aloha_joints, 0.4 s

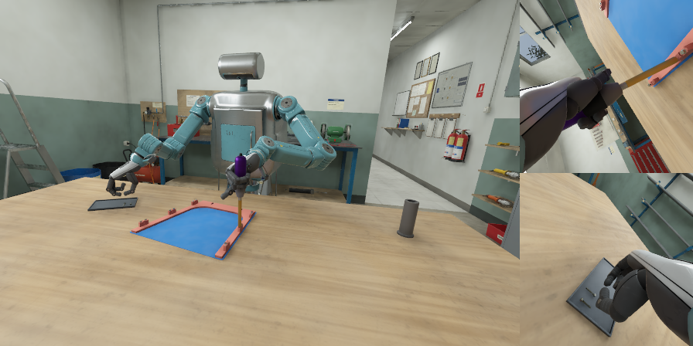R joints 48 13 -33 80 -4 -88 68, 633 -210 33, 7 6 -100, 76 -64 2, 0, tips 17 37 107, 18 58 108, 6 43 74. L joints 42 44 -38 104 0 -49 -22, 655 315 154, 71 60 -37, -64 77 2, 0, tips 65 -96 79, 21 -30 76, 5 -27 63. Torso joints 249. Base. Camera 1187 598 353, -89 -40 -24, -42 91 4
[0.733, 0.762, -0.670, 1.820, 0.006, -0.848, -0.380, 0.00, 0.065, -0.096, 0.079, 0.021, -0.030, 0.076, 0.005, -0.027, 0.063, 0.842, 0.222, -0.575, 1.396, -0.066, -1.528, 1.182, 0.00, 0.017, 0.037, 0.107, 0.018, 0.058, 0.108, 0.006, 0.043, 0.074, 0.249, 0.000, 0.000, 0.000]

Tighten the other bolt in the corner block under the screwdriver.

[0.720, 0.757, -0.672, 1.812, -0.015, -0.836, -0.374, 0.00, 0.065, -0.095, 0.080, 0.022, -0.030, 0.067, 0.006, -0.032, 0.057, 0.844, 0.221, -0.575, 1.394, -0.066, -1.528, 1.182, 0.00, 0.017, 0.036, 0.107, 0.018, 0.057, 0.108, 0.006, 0.044, 0.074, 0.249, 0.000, 0.000, 0.000]
